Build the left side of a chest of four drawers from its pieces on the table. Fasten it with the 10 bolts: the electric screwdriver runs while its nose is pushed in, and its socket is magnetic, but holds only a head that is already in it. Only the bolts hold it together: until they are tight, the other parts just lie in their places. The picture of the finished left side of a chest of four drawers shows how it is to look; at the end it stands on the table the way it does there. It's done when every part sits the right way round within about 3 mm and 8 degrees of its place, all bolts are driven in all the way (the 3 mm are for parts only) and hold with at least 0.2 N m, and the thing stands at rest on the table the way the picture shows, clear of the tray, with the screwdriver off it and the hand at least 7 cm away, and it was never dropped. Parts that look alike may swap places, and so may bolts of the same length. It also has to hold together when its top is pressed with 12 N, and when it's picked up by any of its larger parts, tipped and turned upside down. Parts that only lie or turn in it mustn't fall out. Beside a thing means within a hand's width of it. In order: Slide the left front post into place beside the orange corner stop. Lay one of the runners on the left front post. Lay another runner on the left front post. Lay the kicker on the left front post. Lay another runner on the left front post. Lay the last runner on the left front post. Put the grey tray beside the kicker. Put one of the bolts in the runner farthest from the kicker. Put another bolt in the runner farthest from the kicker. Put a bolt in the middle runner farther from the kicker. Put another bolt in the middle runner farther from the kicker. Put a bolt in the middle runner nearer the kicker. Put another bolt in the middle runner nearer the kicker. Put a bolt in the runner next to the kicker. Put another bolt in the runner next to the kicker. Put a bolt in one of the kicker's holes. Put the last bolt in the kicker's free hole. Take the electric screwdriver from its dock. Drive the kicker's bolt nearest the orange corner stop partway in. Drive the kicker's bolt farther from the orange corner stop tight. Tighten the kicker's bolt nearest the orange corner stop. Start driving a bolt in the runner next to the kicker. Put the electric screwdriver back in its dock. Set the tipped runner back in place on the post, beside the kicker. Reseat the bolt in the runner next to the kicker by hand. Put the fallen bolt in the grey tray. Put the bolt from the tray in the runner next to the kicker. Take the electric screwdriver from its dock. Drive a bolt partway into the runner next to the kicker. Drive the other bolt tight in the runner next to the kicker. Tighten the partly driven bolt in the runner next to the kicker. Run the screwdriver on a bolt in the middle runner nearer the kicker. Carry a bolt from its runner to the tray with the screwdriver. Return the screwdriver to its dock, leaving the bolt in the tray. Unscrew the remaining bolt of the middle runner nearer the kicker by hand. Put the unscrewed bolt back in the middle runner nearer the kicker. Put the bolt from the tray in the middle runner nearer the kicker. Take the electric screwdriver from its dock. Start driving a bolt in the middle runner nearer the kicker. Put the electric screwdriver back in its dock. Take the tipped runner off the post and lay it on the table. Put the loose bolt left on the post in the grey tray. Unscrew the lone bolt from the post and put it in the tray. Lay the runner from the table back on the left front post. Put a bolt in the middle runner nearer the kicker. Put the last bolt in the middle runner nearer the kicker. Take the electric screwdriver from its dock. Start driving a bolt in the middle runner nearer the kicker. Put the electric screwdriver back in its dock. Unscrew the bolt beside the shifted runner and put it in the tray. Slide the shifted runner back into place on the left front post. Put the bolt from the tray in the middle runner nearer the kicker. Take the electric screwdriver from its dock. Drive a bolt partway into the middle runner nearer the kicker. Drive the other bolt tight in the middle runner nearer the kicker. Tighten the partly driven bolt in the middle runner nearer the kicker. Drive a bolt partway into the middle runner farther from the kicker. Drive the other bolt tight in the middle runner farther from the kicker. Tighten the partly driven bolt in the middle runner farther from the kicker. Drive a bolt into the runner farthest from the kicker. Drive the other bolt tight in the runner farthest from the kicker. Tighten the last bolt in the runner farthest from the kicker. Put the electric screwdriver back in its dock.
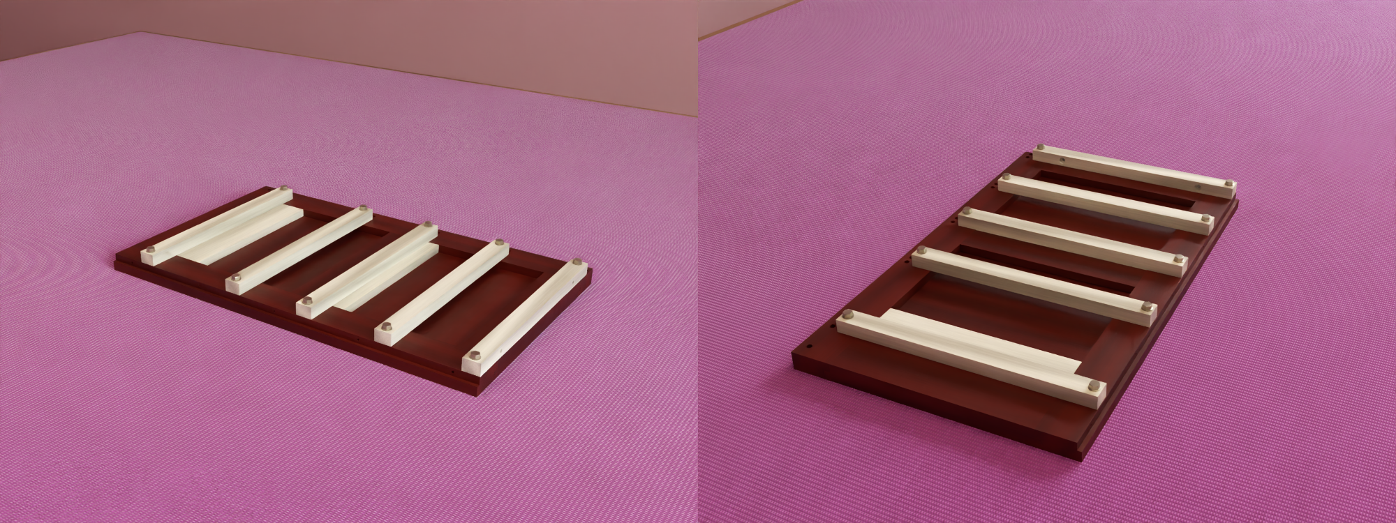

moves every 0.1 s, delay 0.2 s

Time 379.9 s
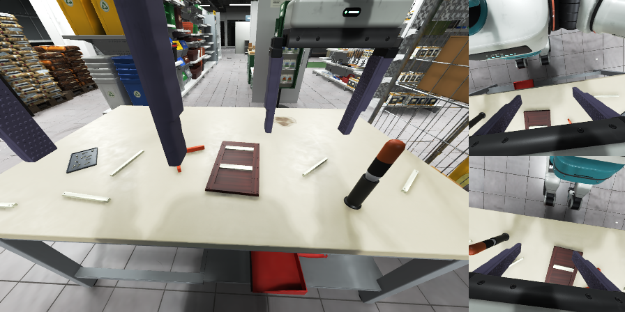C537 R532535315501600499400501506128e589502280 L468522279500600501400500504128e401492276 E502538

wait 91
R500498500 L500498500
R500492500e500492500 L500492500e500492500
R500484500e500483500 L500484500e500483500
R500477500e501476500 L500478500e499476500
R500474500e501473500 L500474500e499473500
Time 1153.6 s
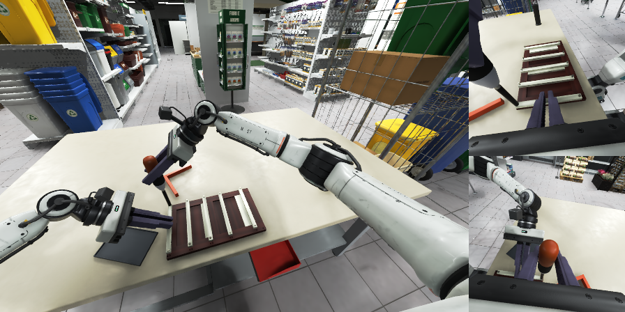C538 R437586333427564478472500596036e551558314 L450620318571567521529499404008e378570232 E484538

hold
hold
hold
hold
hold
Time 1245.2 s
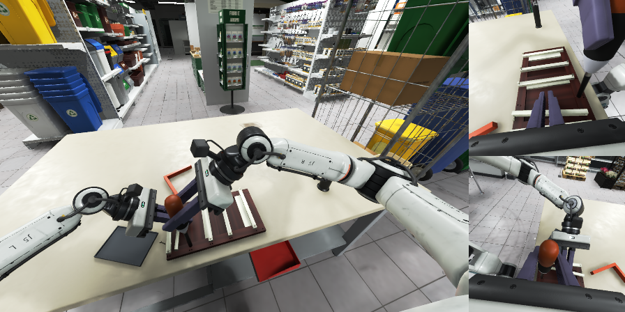C538 R463588299427565479473502596036e583565309 L465621322571567521529499404008e383573240 E484538

R500494499
R500496499
hold
hold
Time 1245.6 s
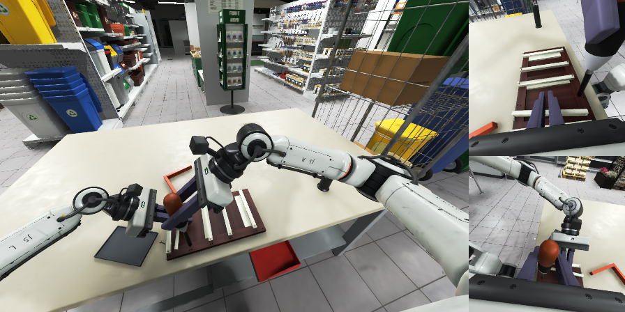C538 R463586299427565479473501596036e583564309 L465621322571567521529499404008e383573240 E484538

R500502500
R500504500
R500504500
R501503500
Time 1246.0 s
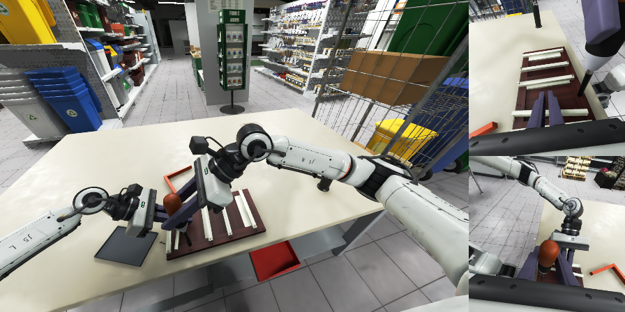C538 R463587299427565479473502596036e583564309 L465621322571567521529499404008e383573240 E484538

R501502500
R500501500
hold
hold
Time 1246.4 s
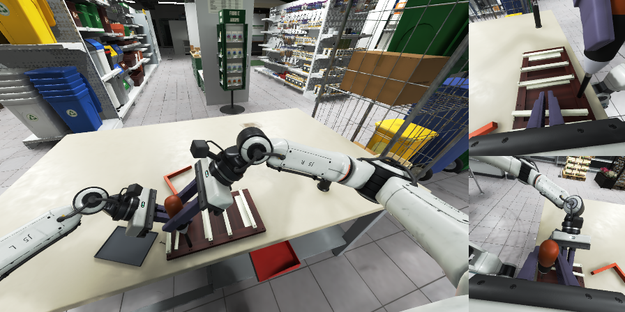C538 R463588299427565479473502596036e583565309 L465621322571567521529499404008e383573240 E484538

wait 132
R501498500
R501496500
R500494500
R500493500
R500494500
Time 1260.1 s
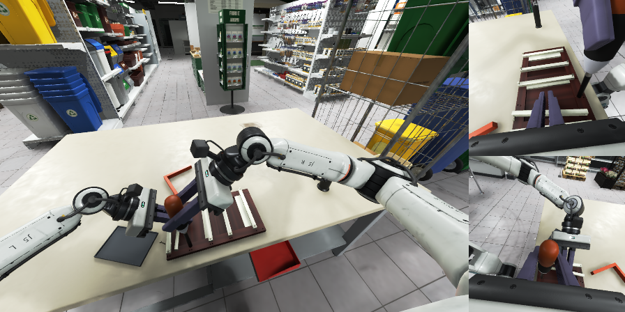C538 R463588299427565479473502596036e583565309 L465621322571567521529499404008e383573240 E484538

hold
hold
R500502500
R500505500
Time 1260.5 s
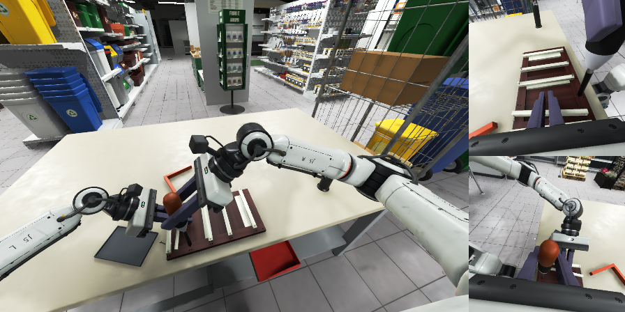C538 R463586299427565479473501596036e583564309 L465621322571567521529499404008e383573240 E484538

R500505500
R501503500
R501501500
hold
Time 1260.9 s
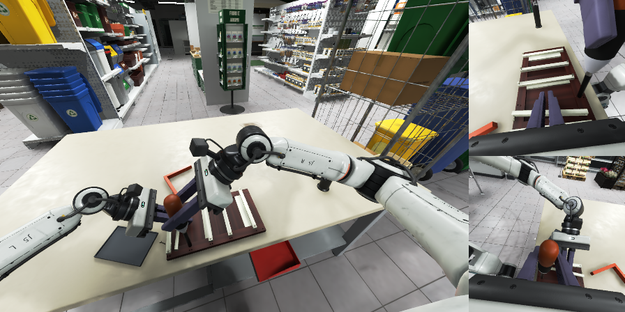C538 R463587299427565479473502596036e583565309 L465621322571567521529499404008e383573240 E484538

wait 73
R500499500
R500497500
R500495500
R500494500
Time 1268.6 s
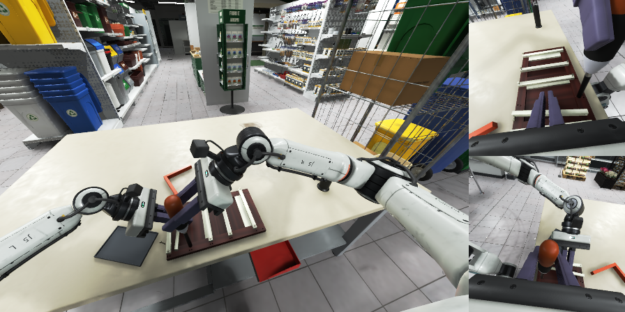C538 R463588299427565479473502596036e583565309 L465621322571567521529499404008e383573240 E484538

R500494500
hold
hold
R500501500
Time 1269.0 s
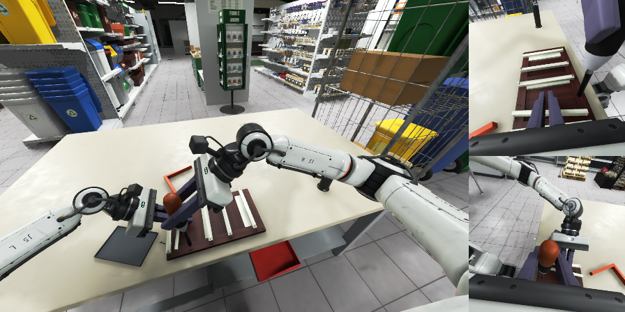C538 R463586299427565479473501596036e583564309 L465621322571567521529499404008e383573240 E484538

R501504500
R501504499
R500503500
R500502500
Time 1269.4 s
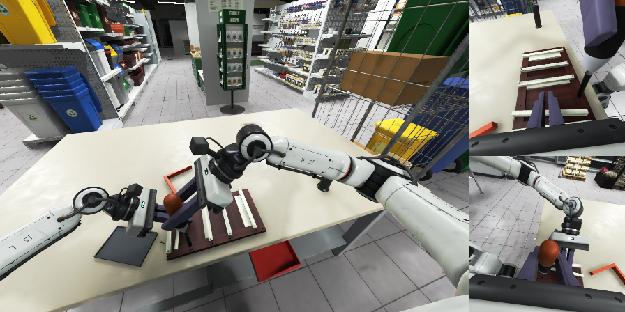C538 R463587299427565479473502596036e583564309 L465621322571567521529499404008e383573240 E484538

R500501500
R500500500
hold
hold
hold
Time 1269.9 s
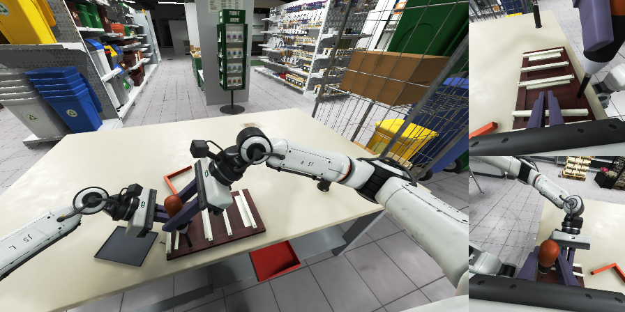C538 R463588299427565479473502596036e583565309 L465621322571567521529499404008e383573240 E484538

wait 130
R501496500
R501489500
R500487500
R500490499
R500493500
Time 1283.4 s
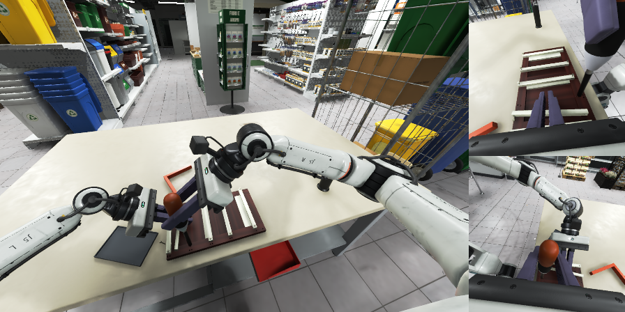C538 R463585299427565479473501596036e583564309 L465621322571567521529499404008e383573240 E484538

R500493500
R500493500
R500494500
R505495501499500503500
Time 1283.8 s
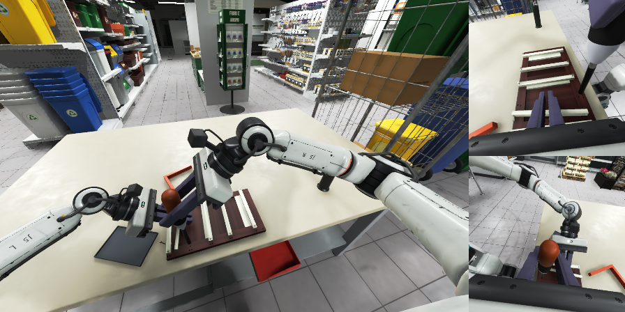C538 R463583299427565479473502596036e582563310 L465621322571567521529499404008e383573240 E484538

R514497503497500509500
R521499505496500513500
R523501505496500514500
R517501504497500511500
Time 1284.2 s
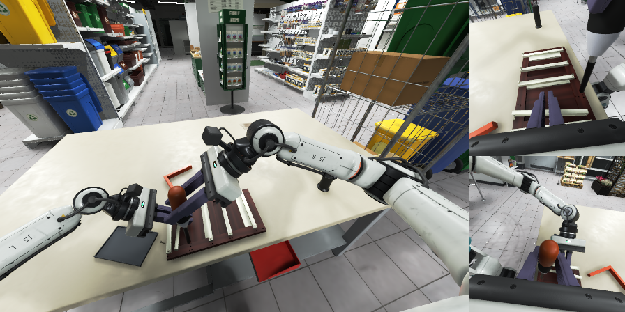C538 R467581300422558477473502596036e588564308 L465621322571567521529499404008e383573240 E484538

hold
R501499500499500501500
hold
R501500500500500500500
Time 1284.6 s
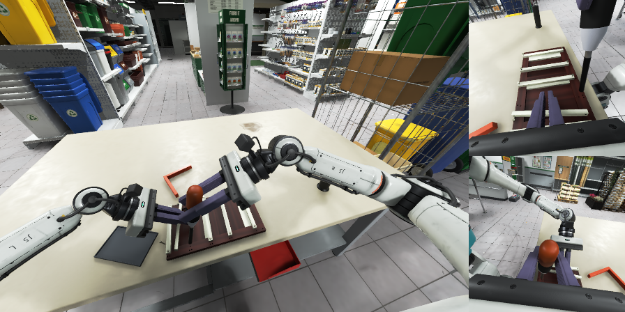C538 R472581301415546475473502596036e599570299 L465621322571567521529499404008e383573240 E484538

hold
hold
R500499500
hold
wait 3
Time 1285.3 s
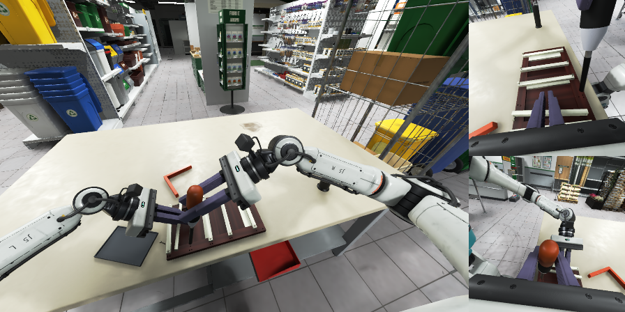C538 R472582301415546475473502596036e599570299 L465621322571567521529499404008e383573240 E484538

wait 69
R500501500
R501503499501499501500
R501504499
R501503500
R500502500
R500501500
